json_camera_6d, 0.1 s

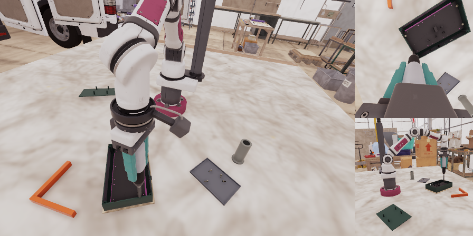R -87 111 363, -11 78 62, 36 -55 75, 34. Camera 1258, 10 -78 -62
{"arm": {"position": [-0.087, 0.111, 0.363], "rotation": [-0.926, -0.304, 0.223, 0.362, -0.551, 0.752], "gripper": 0.034}}

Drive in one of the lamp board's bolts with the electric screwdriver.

{"arm": {"position": [-0.089, 0.109, 0.360], "rotation": [-0.927, -0.299, 0.227, 0.362, -0.555, 0.749], "gripper": 0.000}}
